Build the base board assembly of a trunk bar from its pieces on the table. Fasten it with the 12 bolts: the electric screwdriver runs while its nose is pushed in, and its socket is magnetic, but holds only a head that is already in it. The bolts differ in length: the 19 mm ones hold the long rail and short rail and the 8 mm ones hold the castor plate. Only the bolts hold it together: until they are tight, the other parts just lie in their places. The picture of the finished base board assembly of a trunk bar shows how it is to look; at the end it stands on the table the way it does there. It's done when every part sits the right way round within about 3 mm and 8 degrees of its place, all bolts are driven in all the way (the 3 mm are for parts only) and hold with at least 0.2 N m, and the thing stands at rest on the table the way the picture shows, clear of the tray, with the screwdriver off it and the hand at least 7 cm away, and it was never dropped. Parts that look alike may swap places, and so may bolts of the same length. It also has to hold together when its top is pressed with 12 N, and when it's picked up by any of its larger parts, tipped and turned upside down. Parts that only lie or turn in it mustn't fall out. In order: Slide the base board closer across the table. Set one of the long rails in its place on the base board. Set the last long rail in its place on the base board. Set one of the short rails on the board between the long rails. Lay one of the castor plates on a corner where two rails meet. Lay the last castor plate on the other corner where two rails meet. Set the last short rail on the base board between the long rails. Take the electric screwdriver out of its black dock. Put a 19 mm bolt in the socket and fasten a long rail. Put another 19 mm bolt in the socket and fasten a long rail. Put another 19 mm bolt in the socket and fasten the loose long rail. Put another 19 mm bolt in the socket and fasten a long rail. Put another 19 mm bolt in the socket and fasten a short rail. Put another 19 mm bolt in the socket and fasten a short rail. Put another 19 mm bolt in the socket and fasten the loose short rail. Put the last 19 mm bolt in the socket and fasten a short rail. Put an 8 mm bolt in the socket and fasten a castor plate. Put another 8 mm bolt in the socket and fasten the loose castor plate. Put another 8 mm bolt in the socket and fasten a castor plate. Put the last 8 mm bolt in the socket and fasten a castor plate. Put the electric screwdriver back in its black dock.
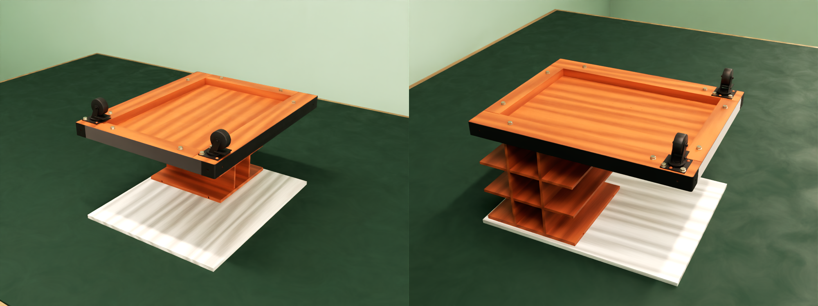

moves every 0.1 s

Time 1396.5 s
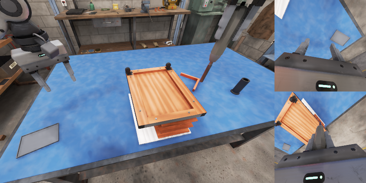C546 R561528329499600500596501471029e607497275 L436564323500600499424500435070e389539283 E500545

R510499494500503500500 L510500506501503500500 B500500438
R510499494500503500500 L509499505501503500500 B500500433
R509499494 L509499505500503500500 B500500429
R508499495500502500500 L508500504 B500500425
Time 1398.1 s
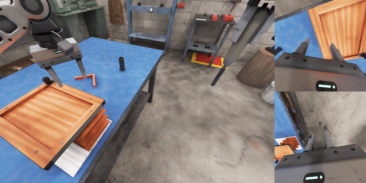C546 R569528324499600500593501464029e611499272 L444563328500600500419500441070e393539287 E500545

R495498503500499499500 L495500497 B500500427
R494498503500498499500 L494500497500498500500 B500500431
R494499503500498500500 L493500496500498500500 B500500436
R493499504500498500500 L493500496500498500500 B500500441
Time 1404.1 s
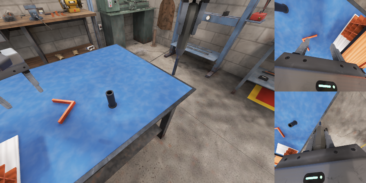C546 R538528339500600500600500492029e586493290 L417563308500600500440500420070e374535256 E500545

R508499498500502500500 L505500505500502500500 B500500567
R509499497500502500500 L506500506500502500500 B500500561
R510499496500502500500 L507499507500503500500 B500500555
R511499496500503500500 L509499507500503501500 B500500548
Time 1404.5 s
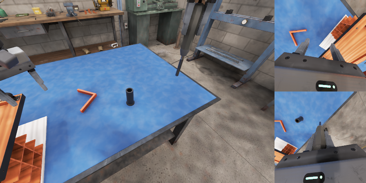C546 R541528338500600500599500489029e588494290 L419563310500600500438500422070e375536258 E500545

R512499496500503500500 L509500508500503501500 B500500541
R513499495500503500500 L510500509500503500500 B500500533
R514499494500504500500 L511500510500503500500 B500500525
R515499494500504500500 L512500510500504500500 B500500516
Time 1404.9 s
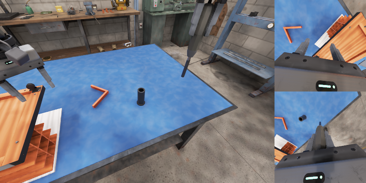C546 R546528336500600500599500485029e593495287 L423563313500600500434500425070e378538265 E500545

R516499494500504500500e513499490 L513500510500504500500 B500500508
R515499494500504500500 L513500509500504500500
R512499494500503500500 L511500508500503500500
R509499496 L507500505500502500500
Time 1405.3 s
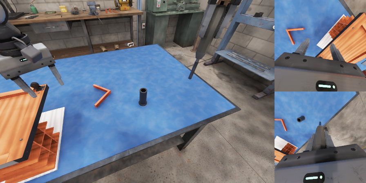C546 R552528333500600500598500478029e599495283 L428564318500600500429500429070e381539273 E500545

R504498498500501500500 L503500503
R501498499
hold
hold
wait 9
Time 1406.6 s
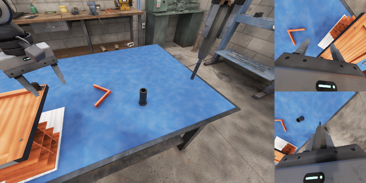C546 R554528333500600500597500478029e600495282 L429564318500600500429500430070e382539274 E500545

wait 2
R499499500
R493502502500501500500
R485506506500502500500
R475511510500503500500
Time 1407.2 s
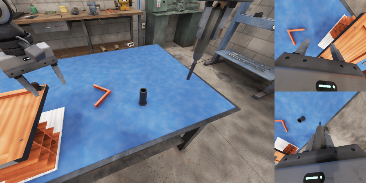C546 R549530335500600500597500476029e598495284 L429564318500600500429500430070e382539274 E500545

R467514512500504500500
R462517514501505500500
R459518516501506500500
R459518516500506500500e466502518
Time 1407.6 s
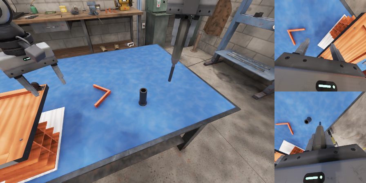C546 R533538341500600500595500468029e587496292 L429564318500600500429500430070e382539274 E500545

R460519516500505500500
R461519517501505500500
R463519517501505500500
R467516514500505500500
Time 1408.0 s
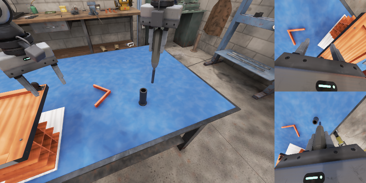C546 R517546348500600500592500461029e571499299 L429564318500600500429500430070e382539274 E500545

R472513511501504500500
R481508507501503500500
R488504503
R494500501500501501500
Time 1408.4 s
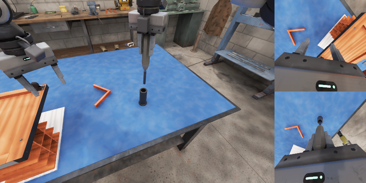C546 R510549351500600500591500458029e562502302 L429564318500600500429500430070e382539274 E500545

R498499500
hold
hold
hold
hold
hold
hold
hold
hold
hold
hold
R500499500
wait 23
R500500500
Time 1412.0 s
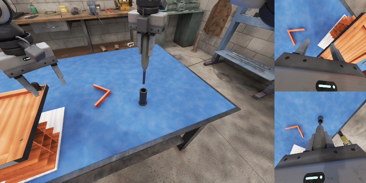C546 R509549351500600500590501457029e562502302 L429564318500600500429500430070e382539274 E500545

R500506498
R500513496
R501520496
R501524497501500499500e505506502
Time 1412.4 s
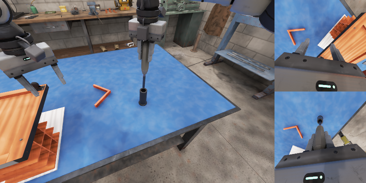C546 R509556350500600501590501457029e564504302 L429564318500600500429500430070e382539274 E500545

R501528499
R501530499500500500500
R501533499
R500533500
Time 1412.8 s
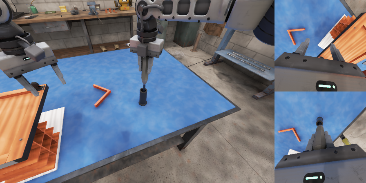C546 R510570349500600501591500457029e566509304 L429563318500600500429500430070e382539274 E500545

R499529500
R500524500
R500516499
R500510499
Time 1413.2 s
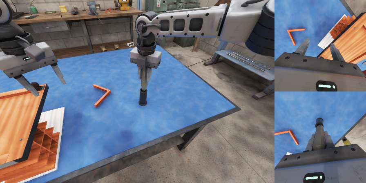C546 R510579349500600501590500457029e566514305 L429563318500600500429500430070e382539274 E500545

R500507500e499500500
R500507500
R499506500
R499508500
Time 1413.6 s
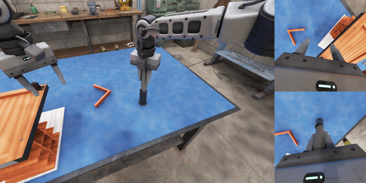C546 R510581350501600501590500457029e565514306 L429563319500600500429500430070e382539274 E500545

R499508500
hold
hold
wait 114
R499505500
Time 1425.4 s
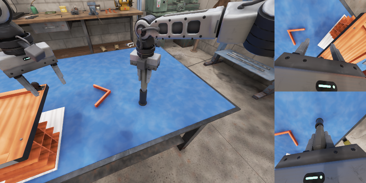C546 R509581350501600501590500457029e565514306 L429563319500600500429500430070e382539274 E500545

R498501500
R497497500
R497493500
R500492500
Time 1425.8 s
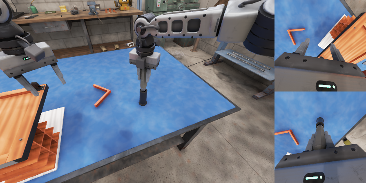C546 R509580349500600501591500457029e565514305 L429563318500600500429500430070e382539274 E500545

hold
R500498500
hold
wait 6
R501499500
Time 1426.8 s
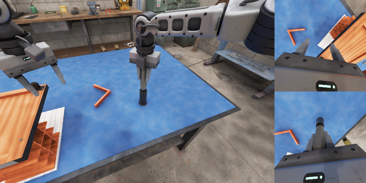C546 R509579349500600501590500457029e565513305 L429563318500600500429500430070e382539274 E500545

R501500502
R502501503
R501502501
R501503500
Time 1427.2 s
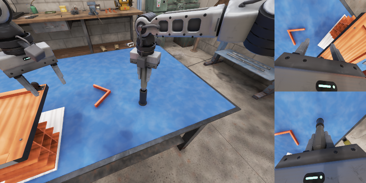C546 R509580350500600501591500458029e565514305 L429563318500600500429500430070e382539274 E500545

R501504500
R501504500
R500504499
R500504499
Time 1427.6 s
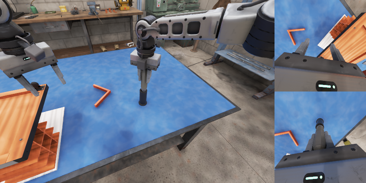C546 R509582350500600501590500457029e565515306 L429563318500600500429500430070e382539274 E500545

R500504500
R500503500
R500503500
R500502500
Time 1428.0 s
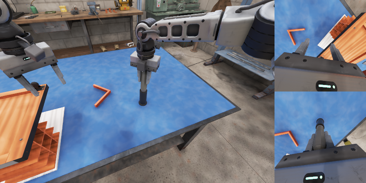C546 R509583350500600501591501457029e565516306 L429563318500600500429500430070e382539274 E500545

R500501500
hold
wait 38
R500501500500500500523
hold
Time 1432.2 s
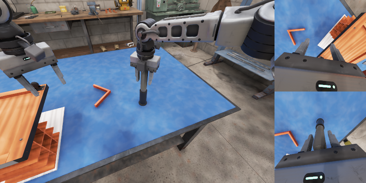C546 R509584350500600501590501457052e565516306 L429563319500600500429500430070e382539274 E500545

R500501500
hold
R500499500 L500499500
R501492500 L500492501e499491501
R501483500e501490498 L501483501e499482501
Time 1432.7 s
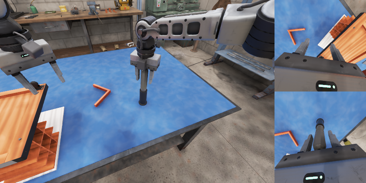C546 R510580350500600501590500457052e565514306 L429560319500600500429500430070e382536274 E500545

R501474500 L501473500e500474501
R500467500e499482496 L501467499e500468501
R499466499 L500474499e500474499
R499465498 L499481499
